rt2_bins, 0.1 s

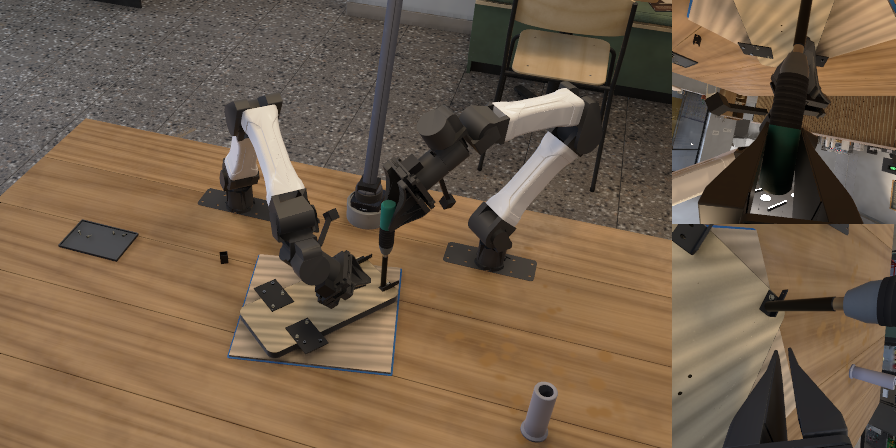R 293 78 85, -25 69 -68, -13 68 73, 10. L 244 110 206, 58 -61 -54, 72 69 -1, 30. Camera 1355 363 1150, -73 -24 -64, -32 95 1

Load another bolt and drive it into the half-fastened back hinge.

0 128 128 128 128 128 128 221 128 128 127 128 128 128 188
